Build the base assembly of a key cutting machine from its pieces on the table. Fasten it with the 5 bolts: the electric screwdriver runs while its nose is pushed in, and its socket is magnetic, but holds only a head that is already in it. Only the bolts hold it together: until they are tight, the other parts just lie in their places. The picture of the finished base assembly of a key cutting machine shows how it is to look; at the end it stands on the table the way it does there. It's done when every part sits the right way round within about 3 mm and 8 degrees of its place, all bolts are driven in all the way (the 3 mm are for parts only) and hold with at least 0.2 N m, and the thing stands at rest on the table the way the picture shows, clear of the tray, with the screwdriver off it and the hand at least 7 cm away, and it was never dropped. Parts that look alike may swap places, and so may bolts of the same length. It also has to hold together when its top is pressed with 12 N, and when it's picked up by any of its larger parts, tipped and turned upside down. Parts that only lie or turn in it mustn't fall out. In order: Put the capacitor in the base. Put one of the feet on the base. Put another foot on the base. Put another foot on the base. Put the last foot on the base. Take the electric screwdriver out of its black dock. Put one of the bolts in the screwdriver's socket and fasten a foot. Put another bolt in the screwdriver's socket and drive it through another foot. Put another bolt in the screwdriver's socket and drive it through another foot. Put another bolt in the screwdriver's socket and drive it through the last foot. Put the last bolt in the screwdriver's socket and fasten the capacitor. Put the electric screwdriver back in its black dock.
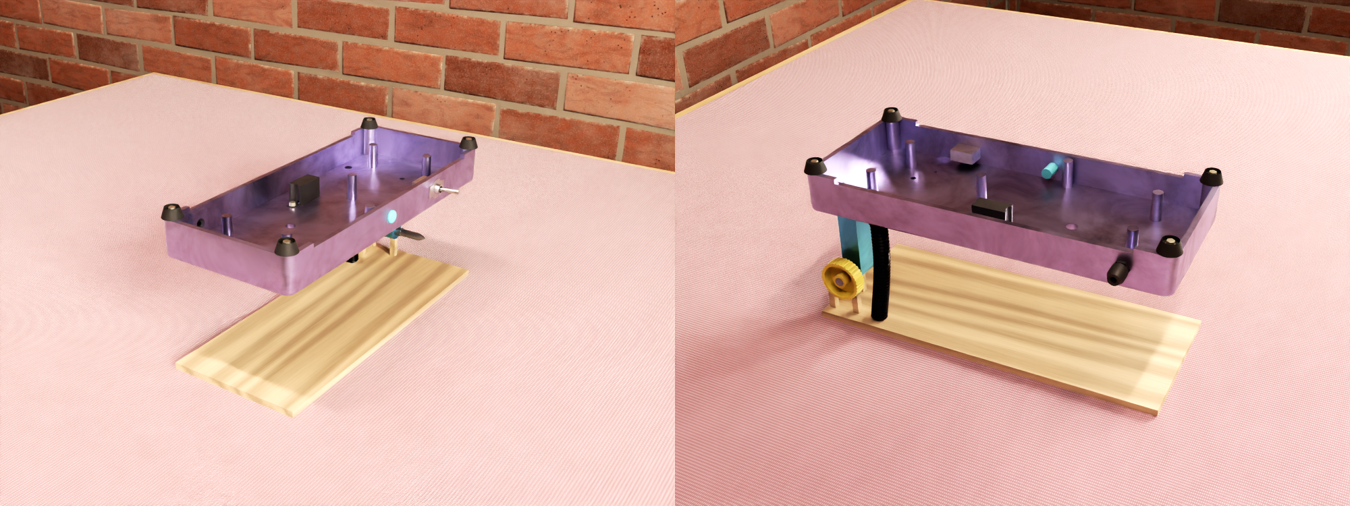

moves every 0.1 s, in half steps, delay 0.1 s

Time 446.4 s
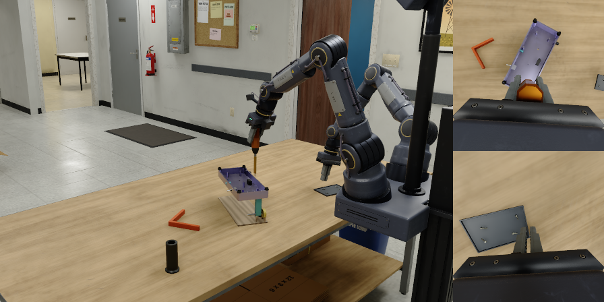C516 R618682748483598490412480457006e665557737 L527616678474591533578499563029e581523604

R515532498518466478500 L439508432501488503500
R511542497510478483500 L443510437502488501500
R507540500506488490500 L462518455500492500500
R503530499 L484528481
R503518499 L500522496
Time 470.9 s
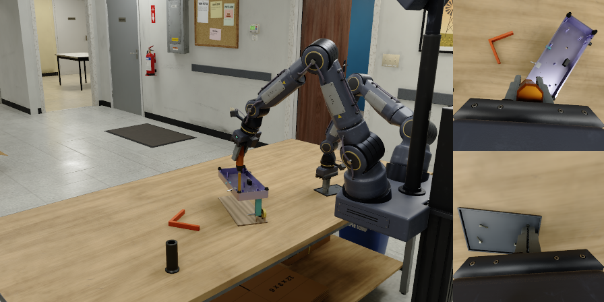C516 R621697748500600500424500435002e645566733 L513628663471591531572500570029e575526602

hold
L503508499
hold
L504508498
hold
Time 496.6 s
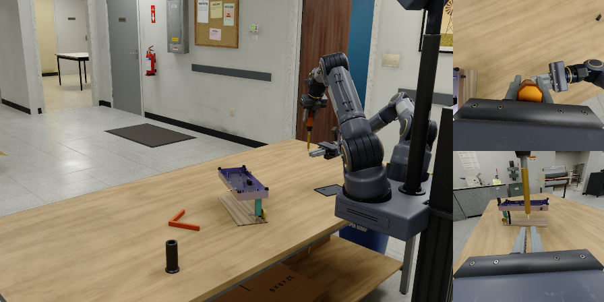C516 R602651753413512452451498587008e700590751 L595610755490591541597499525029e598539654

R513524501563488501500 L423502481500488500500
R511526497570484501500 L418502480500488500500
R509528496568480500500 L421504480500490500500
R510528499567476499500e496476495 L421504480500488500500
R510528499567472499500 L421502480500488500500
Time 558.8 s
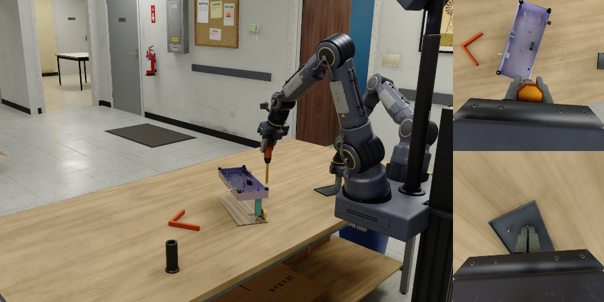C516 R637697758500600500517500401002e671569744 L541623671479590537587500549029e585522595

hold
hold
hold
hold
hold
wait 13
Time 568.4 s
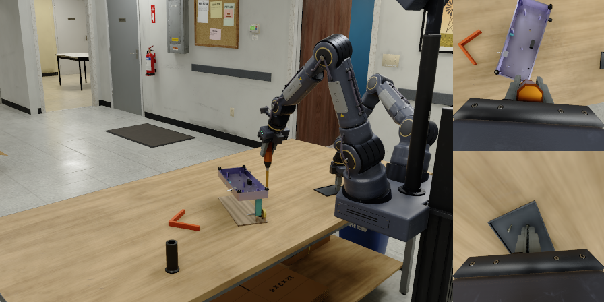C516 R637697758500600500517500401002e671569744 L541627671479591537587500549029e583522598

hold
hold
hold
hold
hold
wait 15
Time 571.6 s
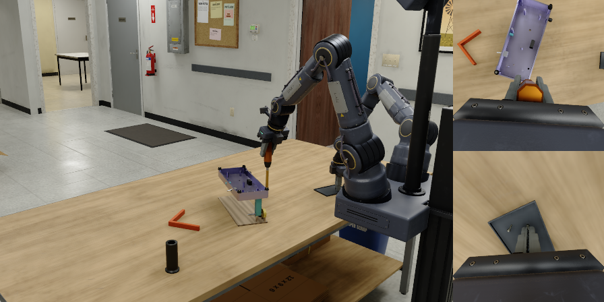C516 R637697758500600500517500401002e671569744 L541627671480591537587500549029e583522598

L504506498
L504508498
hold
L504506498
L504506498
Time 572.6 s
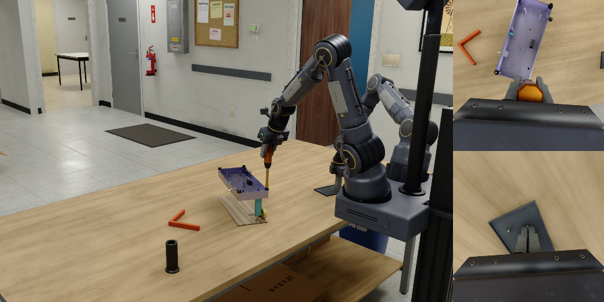C516 R637697758500600500517500401002e671569744 L541628671479590537587500549029e583523599

hold
hold
L504508498
hold
L504508498
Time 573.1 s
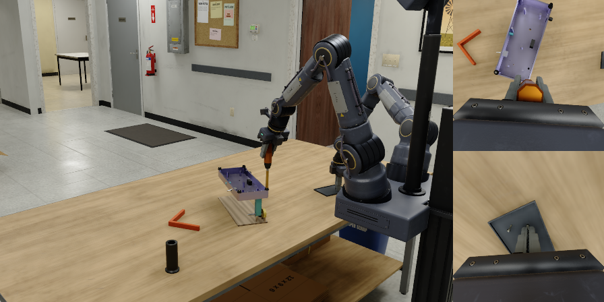C516 R637697758500600500517500401002e671569744 L541628671479590537587500549029e583523599

L504508498
hold
L504510498
hold
hold
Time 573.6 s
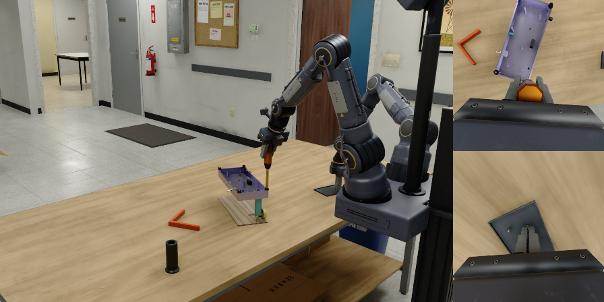C516 R637697758500600500517500401002e671569744 L541628671479590537587500549029e583523599

hold
hold
hold
hold
L504508498
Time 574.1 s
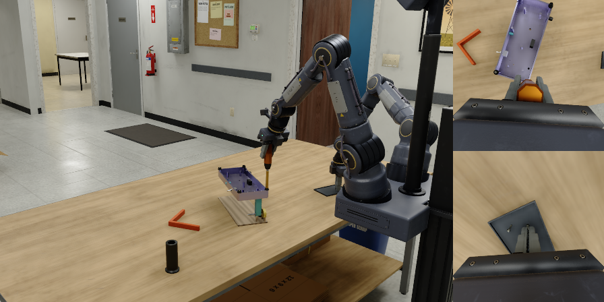C516 R637697758500600500517500401002e671569744 L541629671479590537587500549029e583523599

L504510498
hold
hold
hold
hold
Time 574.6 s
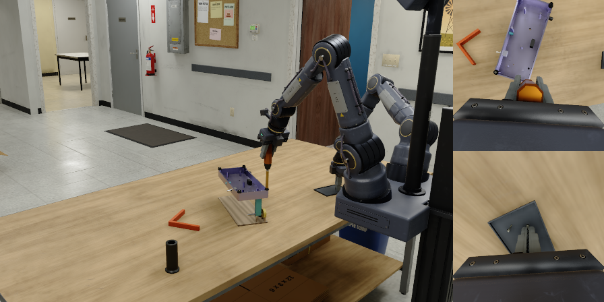C516 R637697758500600500517500401002e671569744 L541629671479590537587500549029e582523599

hold
hold
L504508498
L504510498
hold
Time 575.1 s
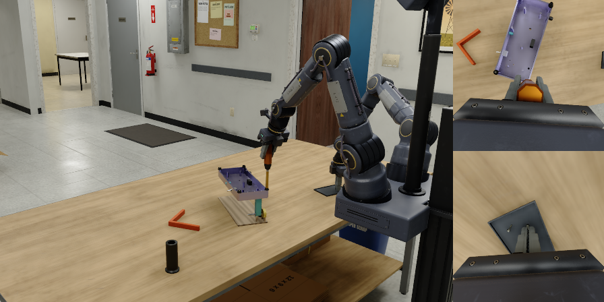C516 R637697758500600500517500401002e671569744 L541629671479590537587500549029e582523599

hold
hold
L504508498
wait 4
Le488504500
hold
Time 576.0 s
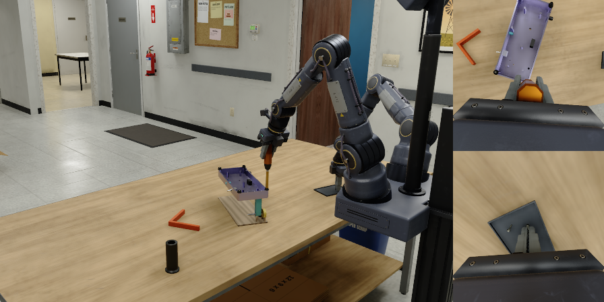C516 R638697758500600500517500401002e671569744 L541629671479590537587500549029e582523599

hold
hold
hold
hold
hold
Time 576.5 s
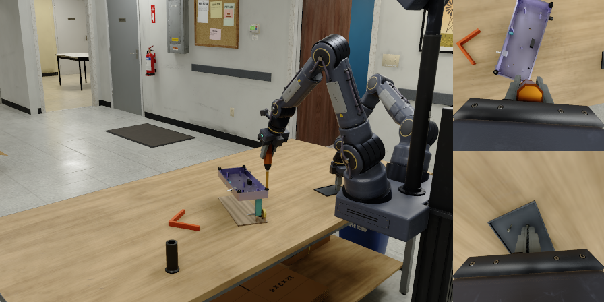C516 R638697758500600500517500401002e671569745 L541629671479590537587500549029e582523599

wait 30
R500492500 L504506498
R501478498502502501500 L504502498
R497464498499510506500 L503498499
R489460495493526512500 L501494498
R484464495485542517500 L503492499
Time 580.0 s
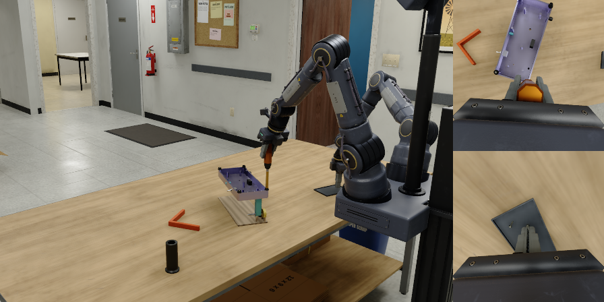C516 R637692758497600499511500401002e673566743 L541628671479591537587500549029e582523598

R477470495480552521500 L503490499
R474474496476558523500 L503482499
R474474493475558522500 L501472498
R474472493471558520500 L507468507
R473472495468556518500 L524468534500504500500
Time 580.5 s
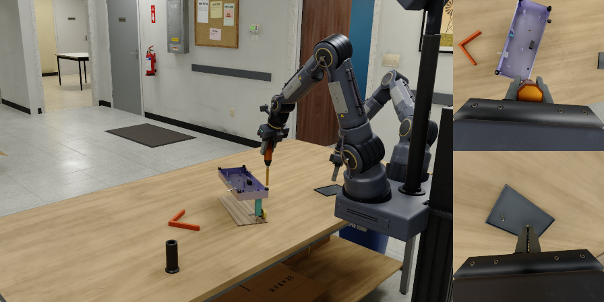C516 R630684757474596486463477410002e687565744 L541624672480591537587499549029e583522596

R474474496466554517500 L540474557500508500500
R473472495463554515500 L548480572500508500500
R474470493459552513500 L552482576500508500500
R474470493458548512500 L552484576500508500500
R474470493455548512500e534532507 L553484577502506501500
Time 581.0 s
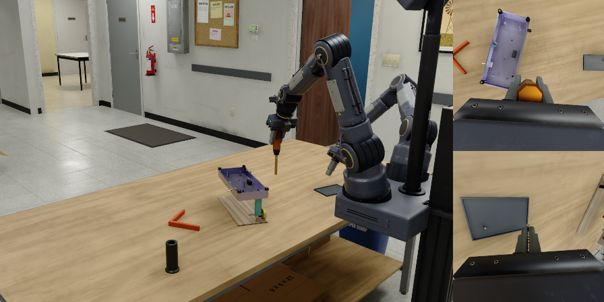C516 R623676756452584473432445452002e697570746 L553618689482591538590500543029e584522603

R474470496453546511500 L554484576502506501500
R475468494450544509500 L556482577500506500500
R475468494449540506500 L551482574500506500500
R474466493445538506500 L553480577501506498500
R475468494443536505500 L553482577503506499500
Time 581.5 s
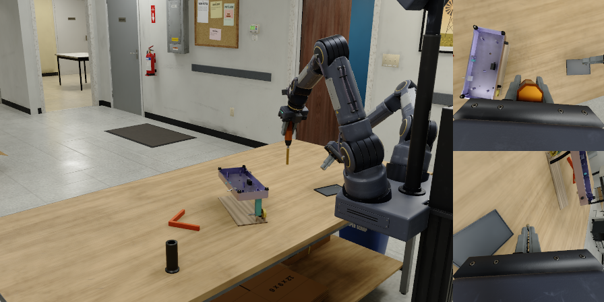C516 R616669755434566464428431506002e704576747 L566615708484591539592500538029e587523618

R475468494441534504500 L554482576502506501500
R475468494442530502500 L552482572500506500500
R475468494440526503500 L553482575500506500500
R477468495438524502500 L551484574502506501500
R477468495436522501500 L553482575503506499500
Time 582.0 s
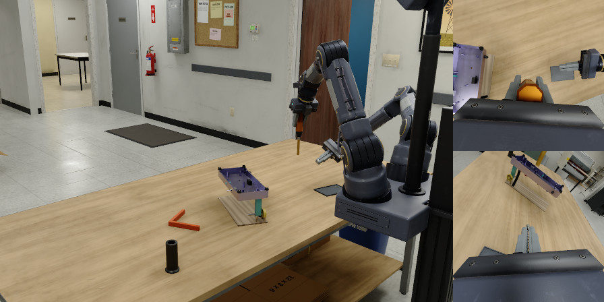C516 R609660754419538455441453566002e704583748 L582610732487591539595500533029e592528634

R478468494437518499500 L551482574503508499500
R476468493442512499500 L551482574502508501500
R471470489448508501500 L548484572502508501500
R471476487462506500500 L538494556500508500500
R470484484481504500500 L522510530
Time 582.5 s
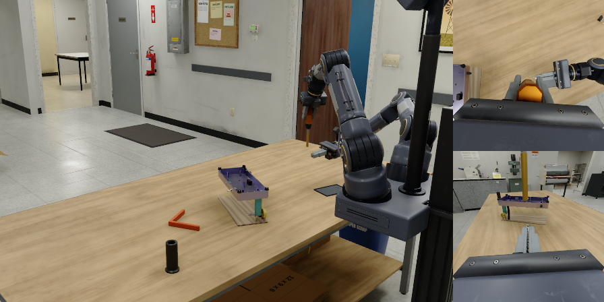C516 R602652753413513452451496587002e702590750 L595607753489591541597500526029e598536650

R478490486 L508516510503502499500
R489494491500500500500 L501508498
hold
hold
hold
hold
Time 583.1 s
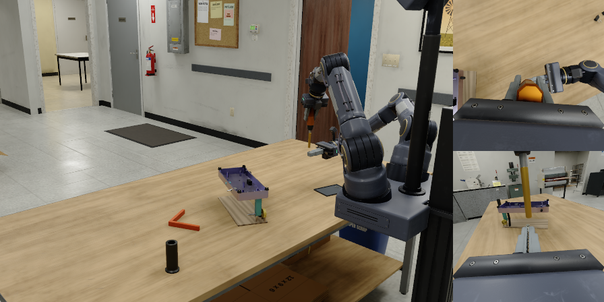C516 R598650751413510452452501588002e700590751 L597609756490591541597499524029e599540655

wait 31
L500498496
L501506494
L502514492
L502516492
L501512494
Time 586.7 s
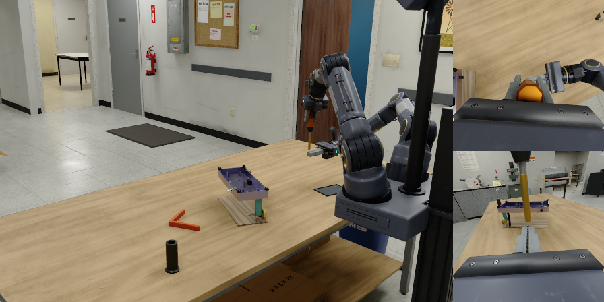C516 R598650751413511452452501588002e700591751 L598612755490591541597499524029e599540655

L500506496
L500504496
L500502496
L500504496
L500504496
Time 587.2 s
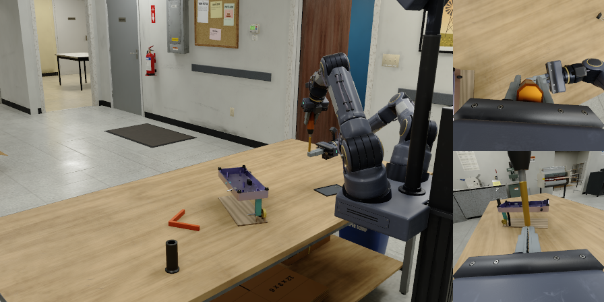C516 R598650751413511452452501588002e700591751 L598614755490590541597499524029e599540655

L500506496
L500508496
L500508496
L502510497
L502510497
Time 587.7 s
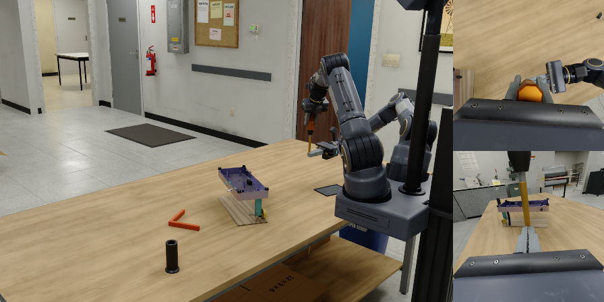C516 R598651751413511452452501588002e699590751 L598615755490590542597499524029e599540655

hold
hold
hold
hold
hold
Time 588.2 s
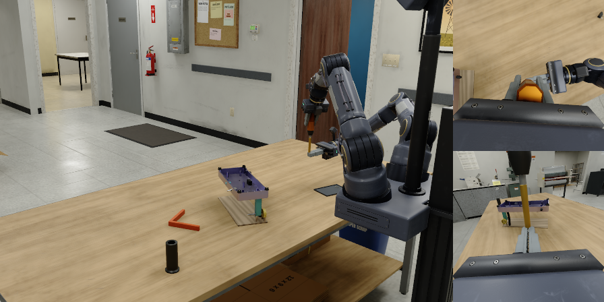C516 R598650751413511452452501588002e699590751 L598615755490590541597500524029e600540655

hold
hold
hold
hold
hold
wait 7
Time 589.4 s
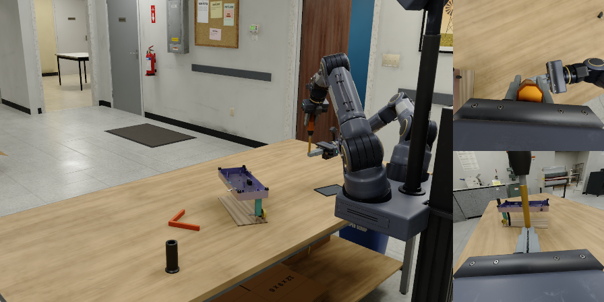C516 R598650751413511452452501588001e699590751 L598615755490590541597500524029e600540655

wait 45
L500502496
R499496497500500500514 L499498497
R499496497500500500508 L501498498
hold
L502500497500500500500
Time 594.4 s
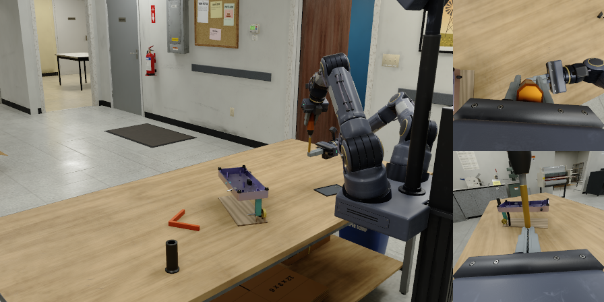C516 R598650751413511452452501588001e699590751 L598615755490591541597500524029e599540655

hold
L499484497
R502504497 L498470496
R511506502 L488466493500498500500
R523508509 L471476489498494499500
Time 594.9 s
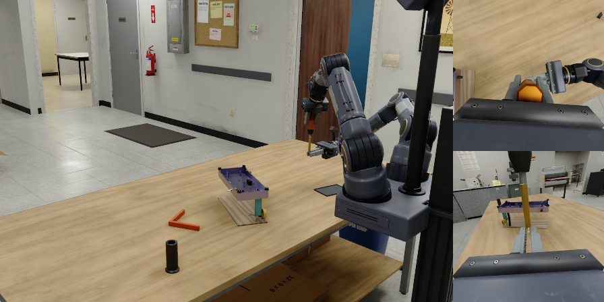C516 R598650751413511452452501588009e699590751 L598613755490591541597500524029e600540655

R534518514499502483500 L445490487498488499500
R543534515497504458500 L421500484500484500500
R545542511498508442500e487430487 L408506478500482500500
R548548510497514432500 L401506477500480500500
R553552514497518428500 L401506477500480500500
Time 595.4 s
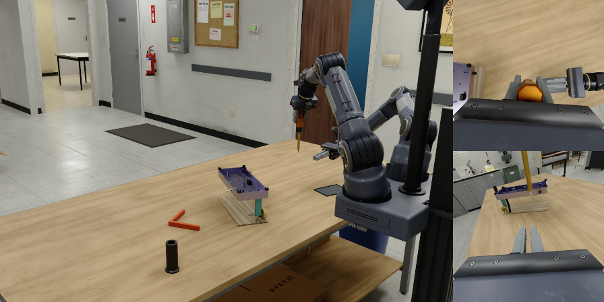C516 R608657755417532455457514589009e699581749 L581611752486591539594499535029e594539653

R554550515501522430500 L403506478500482500500
R554550515503526434500 L405506479500482500500
R556550516506528433503 L407504480500482500500
R558550517509532433503 L404504481500482500500
R559548518512534435503 L400506479502482501500
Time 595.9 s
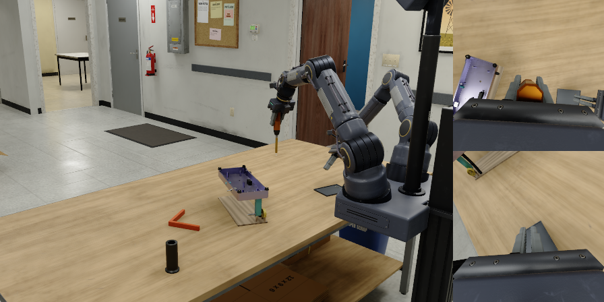C516 R622672760445578470494532595009e685562743 L555614747480591535586499551029e585542652

R558546517515536437503 L401506477502482501500
R556542516521538440497 L403504478501480503500
R548542513520532452500 L409510479501482503500
R539548510516526463500 L417516479502484501500
R524546503510516476500 L443522486502488501500
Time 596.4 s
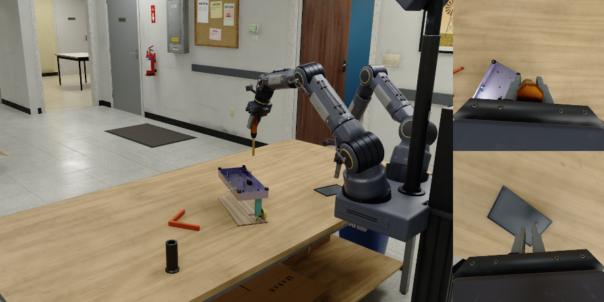C516 R636683764485599493535512593012e657557734 L530616743473591532577500564029e576549653

R510540499506506490500 L474528493
R504526498 L497522498500498500500
hold
L502496497
hold
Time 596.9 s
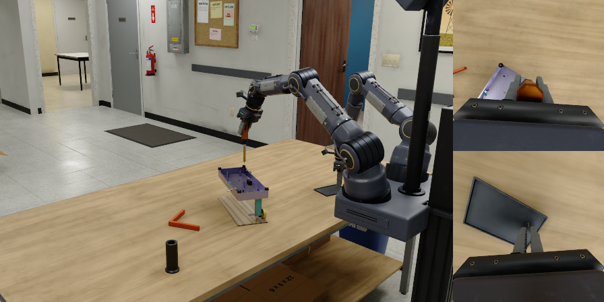C516 R640693766499600500545500589007e648563733 L520623741471591530572499570029e572553654

hold
hold
hold
hold
hold
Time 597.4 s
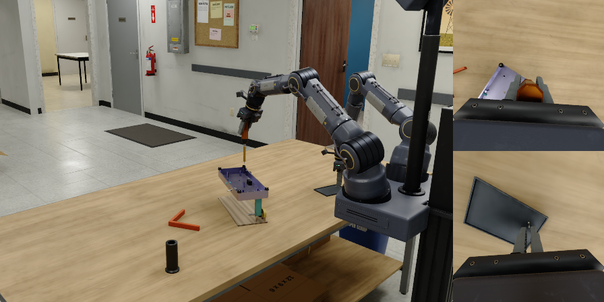C516 R640693766499600500545501589007e648563733 L520623741471591530572499570029e572553654

hold
hold
hold
hold
hold
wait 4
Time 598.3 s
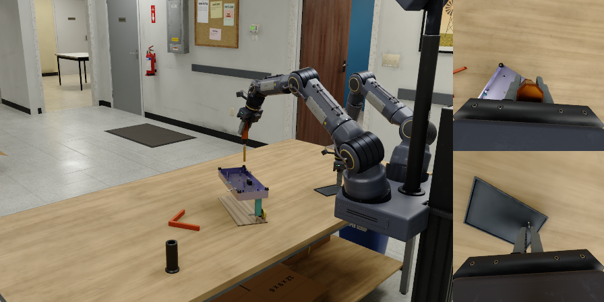C516 R640693766499600500545501589007e648563733 L520623741471591530572499570029e572553654

hold
hold
hold
hold
hold
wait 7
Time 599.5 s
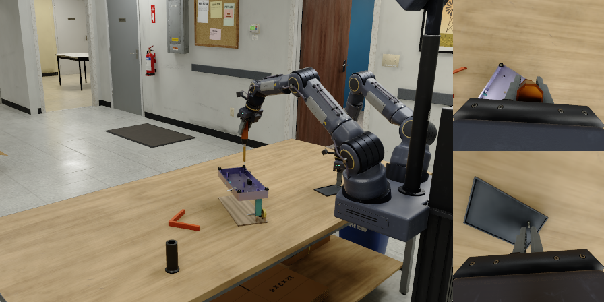C516 R640693766499600500545501589007e648563733 L520622741471591530572499570029e572553654

hold
hold
hold
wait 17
R501500498
R500506500500498500500
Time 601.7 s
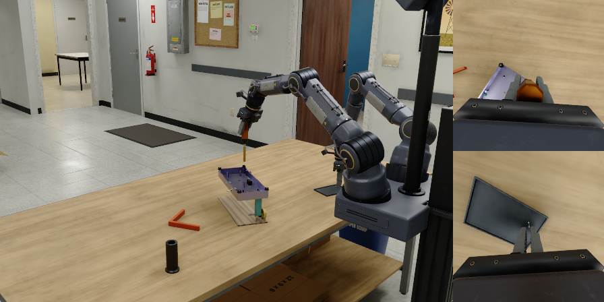C516 R640693766499600500545501589007e648563733 L520622741471591530572499570029e572553654

R499512502500496500500
R500514500
R501510498
R501506498
R501504498
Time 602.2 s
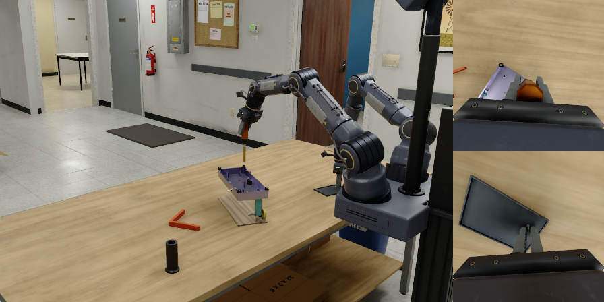C516 R640696766499600500543501590007e648566734 L520623741471591530572499570029e572553654

hold
R501500498500500500497
hold
hold
R501500498500500500504
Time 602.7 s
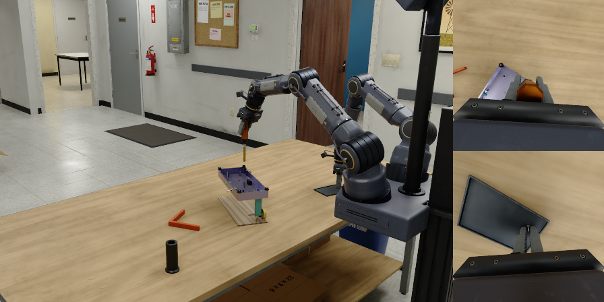C516 R640697766499600500543501590002e647567734 L520622741471591530572499570029e572553654

R499500497500500500504
hold
hold
hold
hold
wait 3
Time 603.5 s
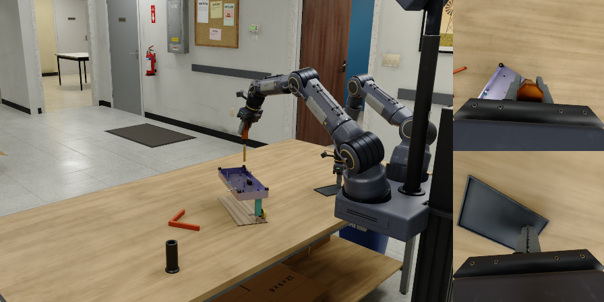C516 R640697766500600500543501590002e647567734 L520623741471591530572499570029e572553654

hold
hold
hold
hold
hold
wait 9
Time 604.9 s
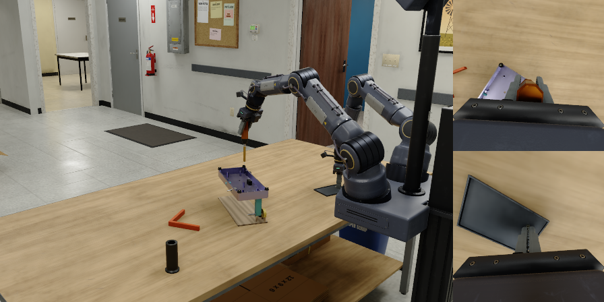C516 R640697766500600500543501590002e647567734 L520622741471591530572499570029e572553654

hold
hold
hold
hold
hold
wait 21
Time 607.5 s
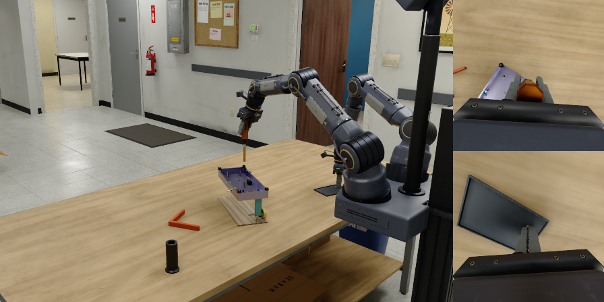C516 R640697766500600500543501590002e647567734 L520622741471591530572499570029e572553654

hold
hold
hold
hold
hold
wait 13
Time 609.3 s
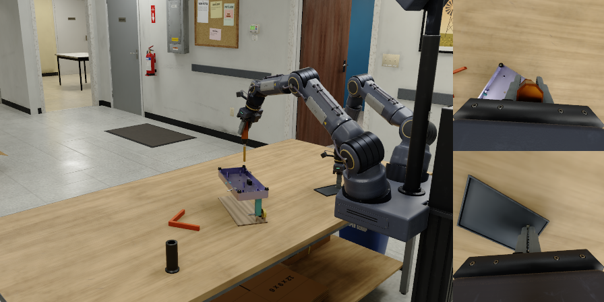C516 R640697766500600500543501590002e647567734 L520622741471591530572499570029e572553654

L499500497
L499506497
L499508497
L499506497
L500504496
L502504497
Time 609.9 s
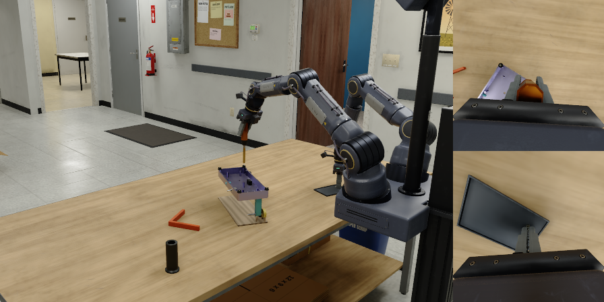C516 R640697766500600500543501590002e647567734 L520624741471591530572499570029e572554655

hold
hold
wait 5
L501498498
hold
L500500496
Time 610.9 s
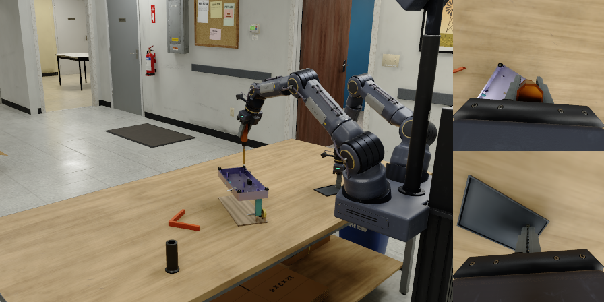C516 R640697766500600500543501590002e647567734 L520625741471591530572499570029e572554655

L500500496
L500500496
L502500497
L502502497
hold
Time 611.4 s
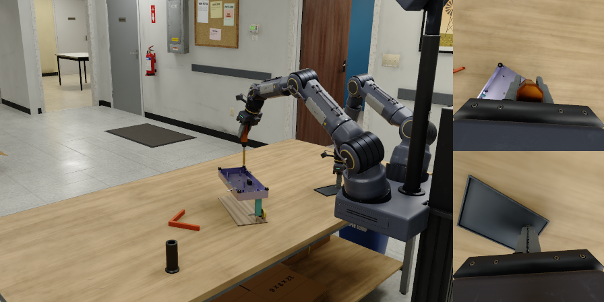C516 R640697766500600500543501590002e647567734 L520626741471591531572499570029e572554655

L500500496
hold
hold
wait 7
L501498498
hold
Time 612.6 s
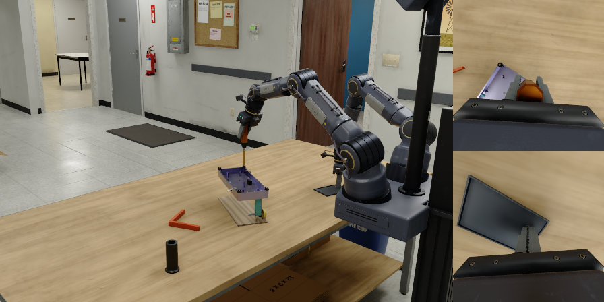C516 R640697766500600500543501590002e647567734 L520627741471591530572499570029e572554655

hold
hold
hold
hold
hold
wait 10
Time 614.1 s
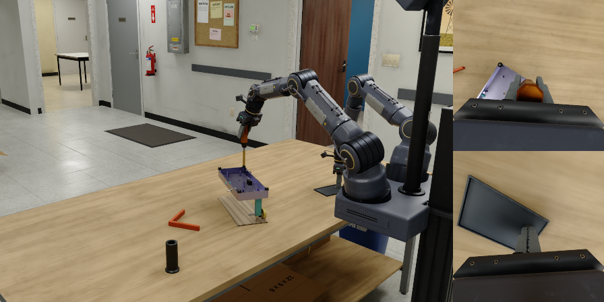C516 R640697766500600500543501590002e647567734 L520627741471591530572500570029e572554655

hold
hold
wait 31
L502502497
L502508497
L502512497
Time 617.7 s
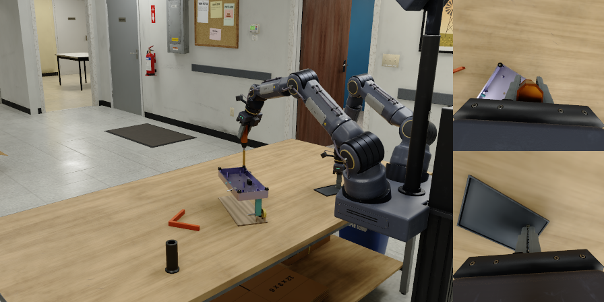C516 R640697766499600500543501590002e647567734 L520627741471591530572500570029e572554655

L501512498
L502510497
L502512497
hold
hold
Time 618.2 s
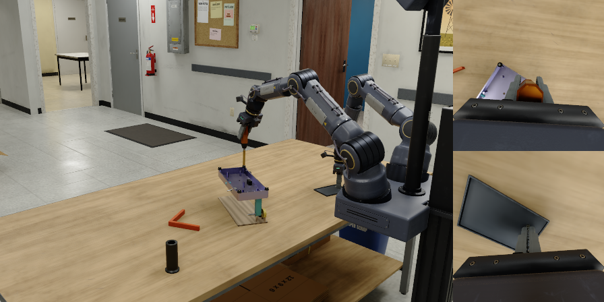C516 R640697766499600500543501590002e647567734 L520628741471591531572500570029e572554655

hold
L502512497
hold
hold
hold
